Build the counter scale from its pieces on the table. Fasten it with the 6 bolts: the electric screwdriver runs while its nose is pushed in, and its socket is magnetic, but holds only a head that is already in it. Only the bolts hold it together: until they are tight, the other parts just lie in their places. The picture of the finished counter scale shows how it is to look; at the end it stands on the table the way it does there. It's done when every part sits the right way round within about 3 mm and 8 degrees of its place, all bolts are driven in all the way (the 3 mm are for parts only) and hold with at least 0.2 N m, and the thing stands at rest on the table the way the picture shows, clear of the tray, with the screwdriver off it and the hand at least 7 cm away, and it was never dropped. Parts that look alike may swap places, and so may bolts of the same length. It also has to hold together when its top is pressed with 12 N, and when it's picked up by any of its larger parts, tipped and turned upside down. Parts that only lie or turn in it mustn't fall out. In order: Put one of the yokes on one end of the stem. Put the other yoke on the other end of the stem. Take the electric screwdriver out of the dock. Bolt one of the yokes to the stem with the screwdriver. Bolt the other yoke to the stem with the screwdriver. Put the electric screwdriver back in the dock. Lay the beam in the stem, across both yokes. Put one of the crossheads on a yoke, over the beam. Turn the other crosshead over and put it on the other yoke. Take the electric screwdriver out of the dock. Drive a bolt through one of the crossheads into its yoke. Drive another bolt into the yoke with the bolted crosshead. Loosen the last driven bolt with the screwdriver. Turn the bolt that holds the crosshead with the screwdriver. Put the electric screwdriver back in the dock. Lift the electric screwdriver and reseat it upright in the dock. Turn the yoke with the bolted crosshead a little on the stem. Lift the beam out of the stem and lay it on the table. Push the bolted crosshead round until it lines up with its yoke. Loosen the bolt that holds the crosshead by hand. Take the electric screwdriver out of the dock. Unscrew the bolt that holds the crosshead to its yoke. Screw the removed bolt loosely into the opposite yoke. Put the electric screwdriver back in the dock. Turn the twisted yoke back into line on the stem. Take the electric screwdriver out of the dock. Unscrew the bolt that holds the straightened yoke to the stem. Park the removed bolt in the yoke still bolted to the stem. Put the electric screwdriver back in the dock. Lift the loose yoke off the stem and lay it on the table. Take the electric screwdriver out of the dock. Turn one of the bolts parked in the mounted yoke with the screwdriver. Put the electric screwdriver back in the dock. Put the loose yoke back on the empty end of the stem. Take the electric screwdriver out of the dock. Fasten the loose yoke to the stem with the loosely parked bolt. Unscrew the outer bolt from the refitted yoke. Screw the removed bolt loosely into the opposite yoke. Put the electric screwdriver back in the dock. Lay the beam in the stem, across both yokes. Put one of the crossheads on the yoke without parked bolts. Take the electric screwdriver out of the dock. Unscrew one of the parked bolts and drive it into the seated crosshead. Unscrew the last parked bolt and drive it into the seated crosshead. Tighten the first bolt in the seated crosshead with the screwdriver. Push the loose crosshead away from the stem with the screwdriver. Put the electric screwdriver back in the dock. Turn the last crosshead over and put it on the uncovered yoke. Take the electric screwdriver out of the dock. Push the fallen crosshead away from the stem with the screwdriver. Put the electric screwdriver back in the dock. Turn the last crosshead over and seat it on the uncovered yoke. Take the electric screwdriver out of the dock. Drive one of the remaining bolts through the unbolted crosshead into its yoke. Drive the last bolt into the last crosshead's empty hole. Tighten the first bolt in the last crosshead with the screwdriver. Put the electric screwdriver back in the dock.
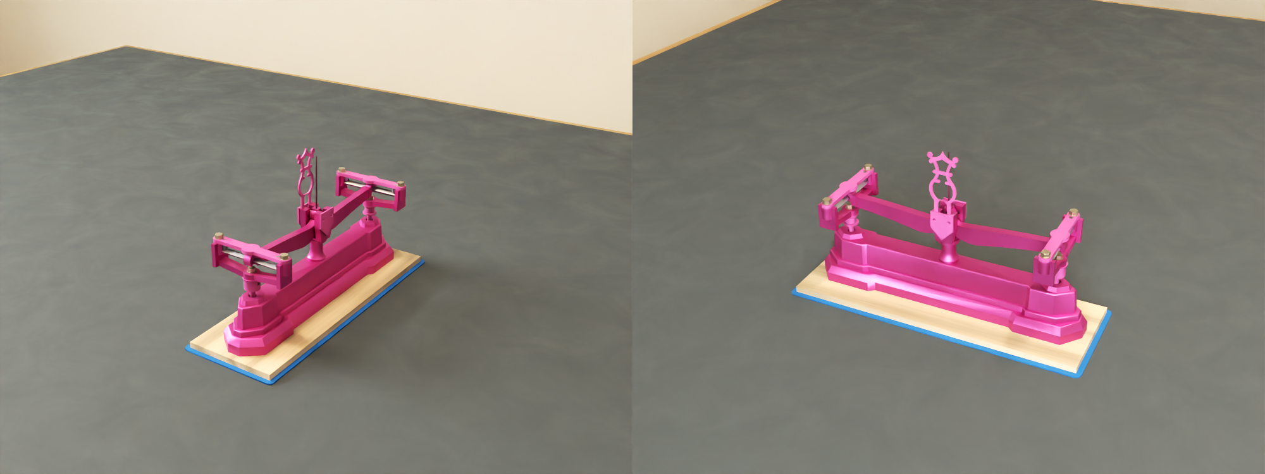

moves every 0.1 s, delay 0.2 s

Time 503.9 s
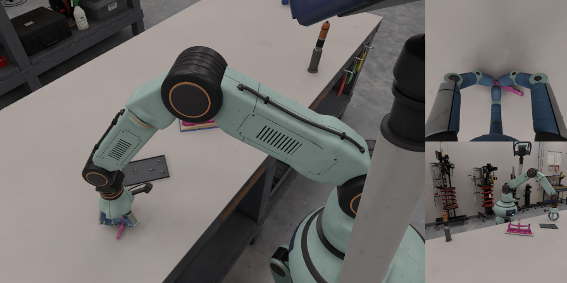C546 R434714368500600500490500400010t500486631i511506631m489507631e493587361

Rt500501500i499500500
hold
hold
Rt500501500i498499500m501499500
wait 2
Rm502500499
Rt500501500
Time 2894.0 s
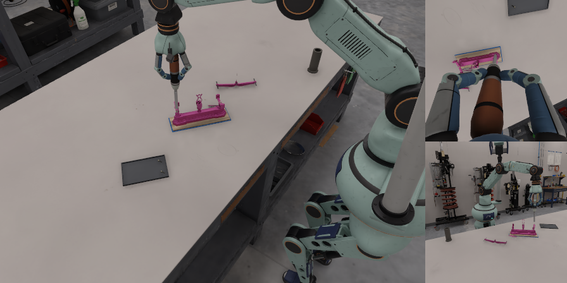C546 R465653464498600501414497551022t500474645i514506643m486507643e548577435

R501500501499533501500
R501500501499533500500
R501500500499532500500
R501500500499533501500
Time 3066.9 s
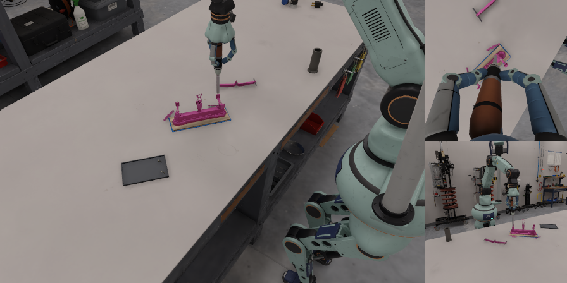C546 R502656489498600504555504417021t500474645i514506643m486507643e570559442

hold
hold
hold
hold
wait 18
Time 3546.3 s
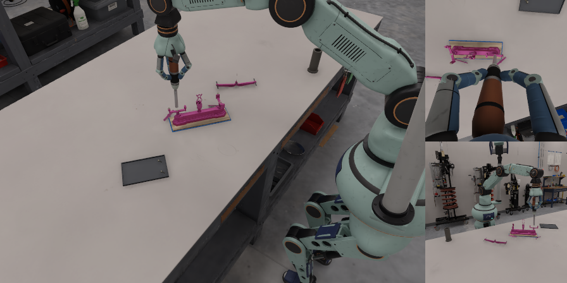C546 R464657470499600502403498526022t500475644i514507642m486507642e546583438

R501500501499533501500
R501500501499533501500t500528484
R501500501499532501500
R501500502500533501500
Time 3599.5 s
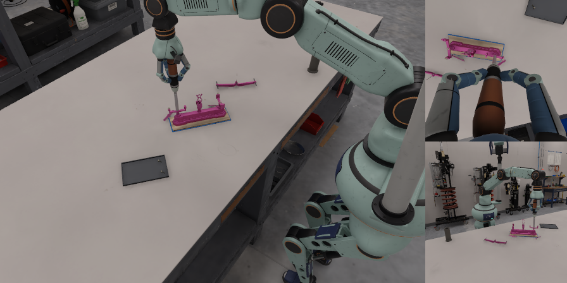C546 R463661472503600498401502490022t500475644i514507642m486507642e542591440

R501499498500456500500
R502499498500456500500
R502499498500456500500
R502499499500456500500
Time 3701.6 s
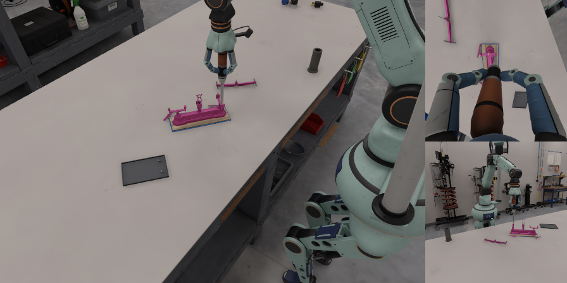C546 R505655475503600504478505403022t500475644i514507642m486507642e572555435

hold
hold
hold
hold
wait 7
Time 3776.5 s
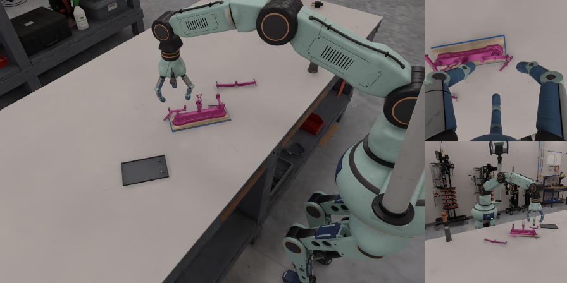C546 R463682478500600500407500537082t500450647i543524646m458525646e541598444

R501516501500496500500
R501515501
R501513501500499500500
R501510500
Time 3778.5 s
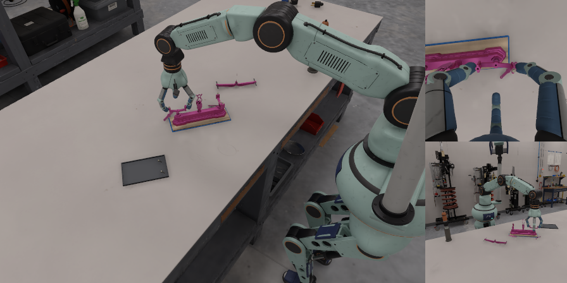C546 R464694478500600500405500532074t500453647i539523647m463522646e539603445

Rt500506499m503498500
Ri495494499
hold
Ri495493499
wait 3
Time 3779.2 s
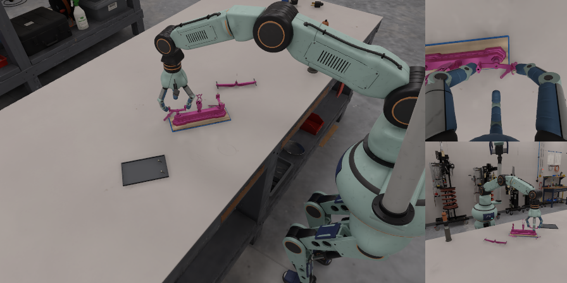C546 R464694478500600500405500532069t500455646i538524646m467519646e539603445

R500499500
R500498500
R500496501
R500495501i496493499
R500494500
R500492500
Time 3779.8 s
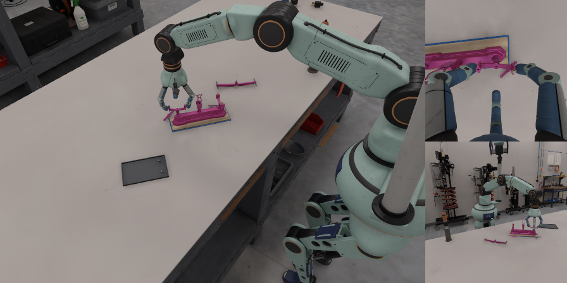C546 R464692479500600500405500532069t500455646i538524646m467519646e539603445

R500491500
R500492500
R500492500i496493499
R500491500
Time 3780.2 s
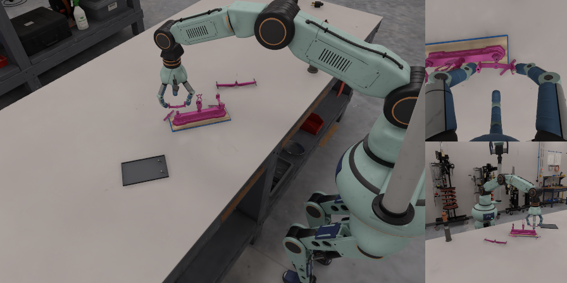C546 R464689479500600500405500532070t500454646i538524646m467519646e540601445

R500493500
hold
hold
hold
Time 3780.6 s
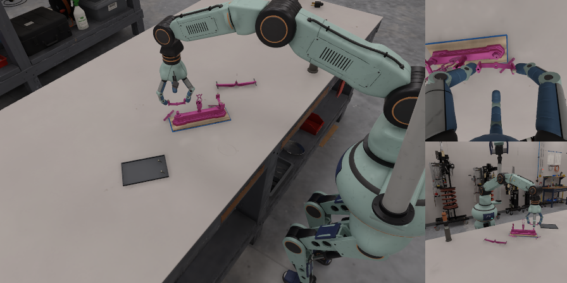C546 R464686479500600500405500532070t500454646i539523646m467519646e540599444

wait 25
Ri496493499
hold
hold
hold
hold
Ri495493499
hold
hold
hold
hold
hold
hold
hold
hold
hold
hold
hold
hold
hold
hold
hold
hold
hold
hold
hold
hold
R500495499
R501488498501500501500
R506479494501499503500
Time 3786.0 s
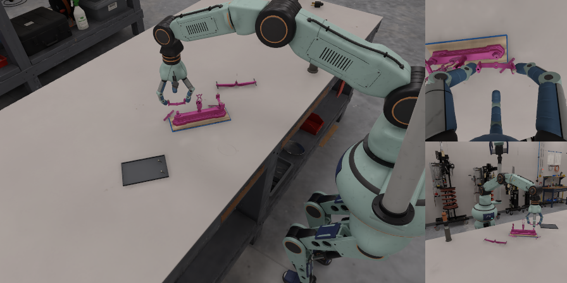C546 R463686478500600500405500532070t500454646i539523646m467519646e540599444

R511471490502499504500
R517470485502498504500
R523473479502498503500
R529483474501497502500
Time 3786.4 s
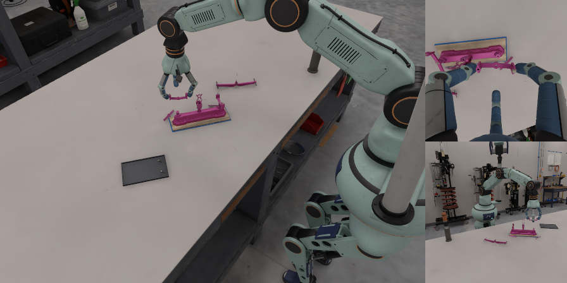C546 R468675474494600503405494530070t500454646i539523646m467519646e547582441

R532496471500497500500
R531510470499497498500
R530521471498496497500
R526531475498497496500
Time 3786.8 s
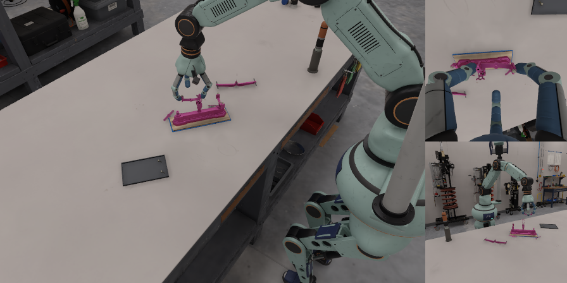C546 R481672462493600504404492526070t500454646i539523646m467519646e557567434

R522538479498498496500
R518543483498498496500
R514545486499498497500
R510542490499498498500
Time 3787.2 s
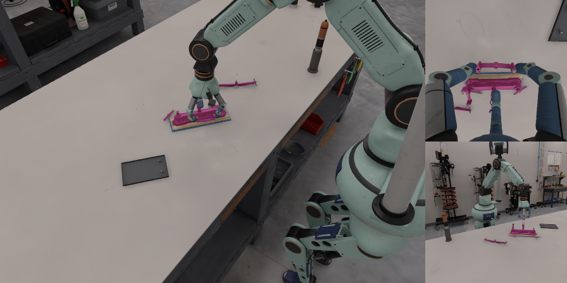C546 R492688453498600501403498522070t500454646i539523646m467519646e555568433

R506535494
R503526497
R501518498
R500510499
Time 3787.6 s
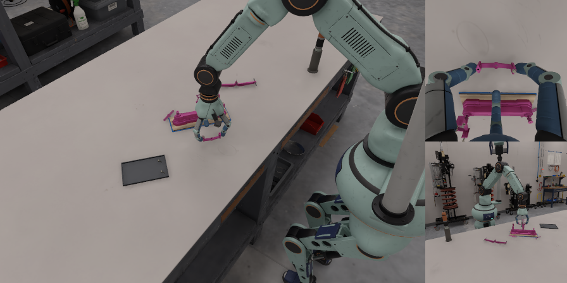C546 R495703449500600500402500521070t500454646i539523646m467519646e550574434

R500506500
hold
hold
R500500500
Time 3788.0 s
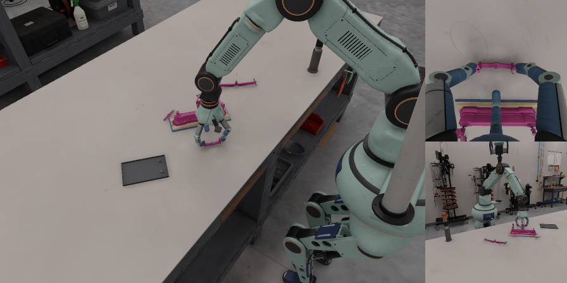C546 R495708449500600500402500521070t500454646i539523646m467519646e548577434

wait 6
R501501500
R501502500
R500504500500500499500
R500504500
R500503500
R500500500
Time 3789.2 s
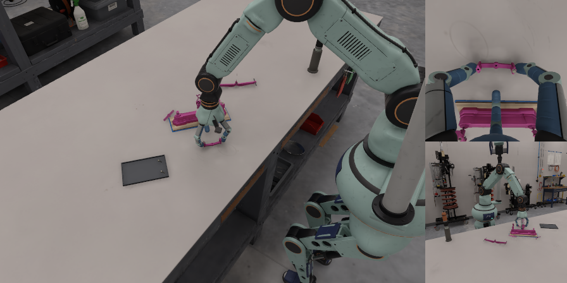C546 R495709449501600500402501521070t500454646i539523646m467519646e547578435

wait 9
Rt500504500i496495500
Rt500501500i499498500
Rt500499500i501500500m499501500
Rt500497500i503501500m497502500
Rt500495500i504502500m495503500
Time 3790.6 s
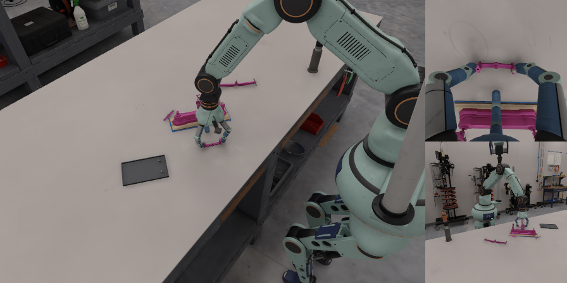C546 R495709449501600500402501521071t500454647i539523646m467519646e547578435

Rt500495500i505502500m491505500
Rt500499500i502501500m492504501
hold
hold
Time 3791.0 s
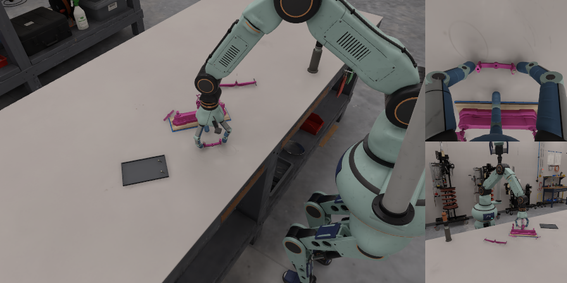C546 R495709449501600500402501521080t500449647i543525646m462522646e547578435

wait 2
R500498500
R500495500
R500492500
R500490500
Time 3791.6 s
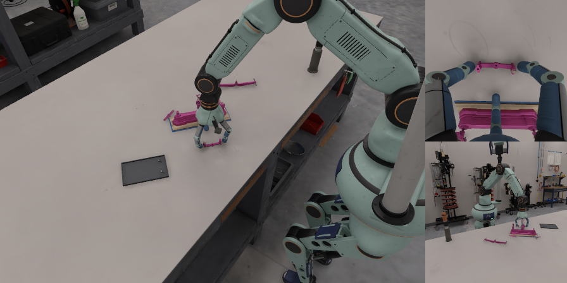C546 R495708449501600500402501521084t500450647i544525646m457525647e548578434

R500487500
R500484500
R500485499
R500488499
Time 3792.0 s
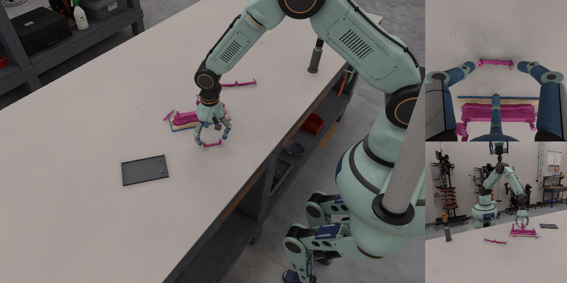C546 R495703449500600500402500521084t500450647i544525646m457524647e550574434

R500493500
hold
hold
hold
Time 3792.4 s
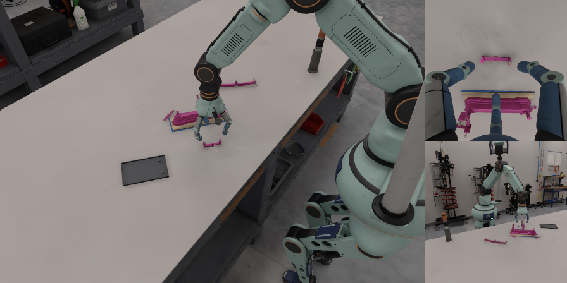C546 R495699449500600500402500521084t500450647i544525646m457524647e551572433

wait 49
Rt500501500i499499500m501500500
R500501501500501500500t500511500i490494500m509495500
R500502503500503500500t500509499i488493499m512493498
R500504506500504500500t500518497i478487495m523487494
R499505508500504500500t500529491i466480485m534480485
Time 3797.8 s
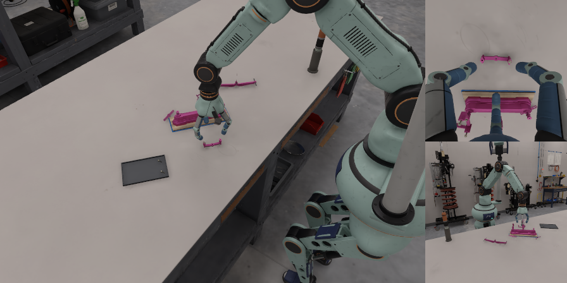C546 R495699450501600500403501523068t500458646i536521646m464521646e551572433

R498506507t500533487i464479480m535480480
R498506506t500522491i477487487m522487488
R499508504t500481508i522513512m477513512
R500511502t500478510
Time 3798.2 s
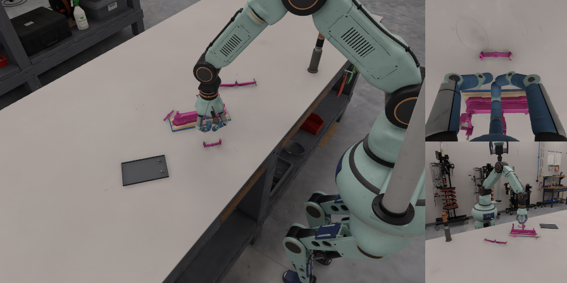C546 R494702453501600500403501526000t500489636i506501633m495501633e550575435

R500512500t500481507i521514510m479514510
R501511499t500495501m491506503
R501507497t500499500
R501503496
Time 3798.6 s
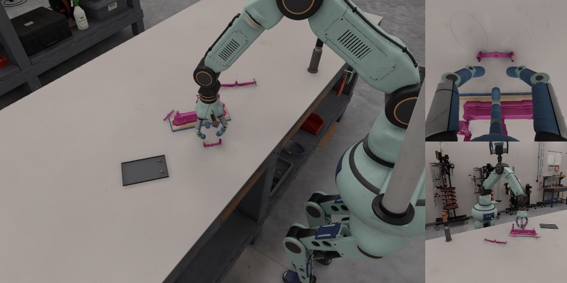C546 R494706453501600500403501526047t500468646i527516646m473516646e549577436

R502500495t500498500
R502500495
R501500495
R501500495
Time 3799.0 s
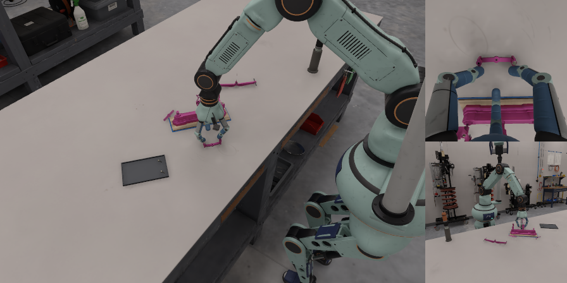C546 R495707451501600500403501526051t500467646i529517647m471517647e548578435

R501500494
R501500494
R501500495
R501499495
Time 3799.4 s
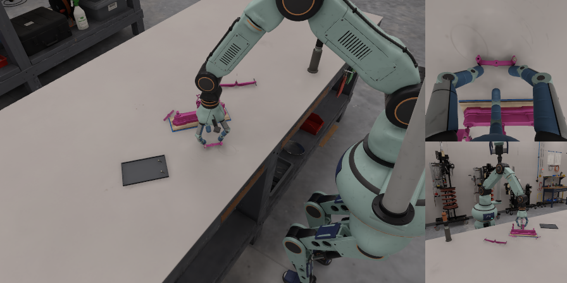C546 R496707449501600500403500526051t500466646i529517647m471517647e548577434

R501497495
R501494497t500499500i501500500m499501500
R501490498t500498500i502501500m498501500
R501486497t500499500
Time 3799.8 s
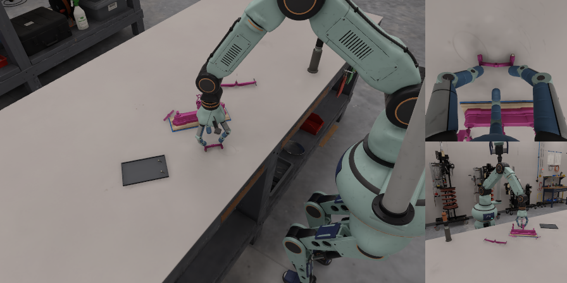C546 R496706447500600500403500526052t500466646i529517647m471517647e549575433

R501485496t500497500i503502500m497502500
R501487496
R501492497
hold
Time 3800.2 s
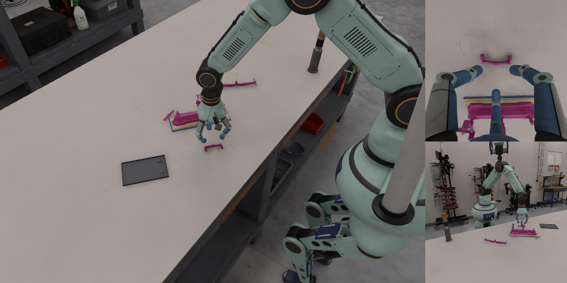C546 R497700445500600500403500526058t500463646i532519647m468518647e551571431

hold
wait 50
Rt500503500i496498500m503498500
R501500499500503500500t500505500i495497500m504497500
R501500499500507500500t500508500i493495500m507496500
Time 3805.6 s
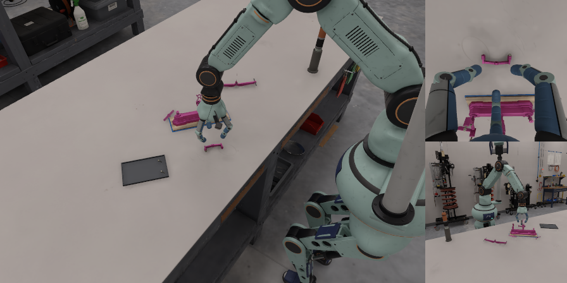C546 R497699445501600500403501526058t500463646i532519647m468519647e552571431

R501500499500513500500t500509500i493496500m507496500
R502501499500519500500t500506498i491495497m508495497
R503502499500524500500t500515495i480489491m520489492
R504503499500528500500t500524489i470482481m530483482
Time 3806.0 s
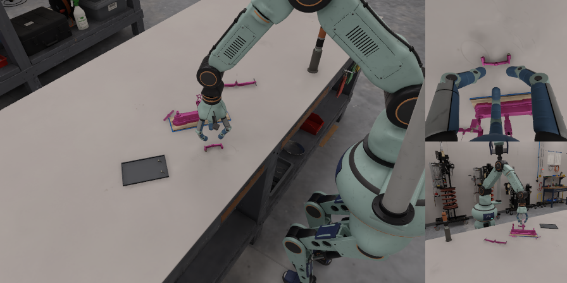C546 R497699444501600500410500544038t500473646i523513646m476514646e552571431

R505503499500530500500t500526486i469482477m531482478
R505503499500530501500t500518491i480488486m520488486
R504503499500531501500t500511496i485493493m515494493
R504504498499531500500t500508498i489496496m511496496
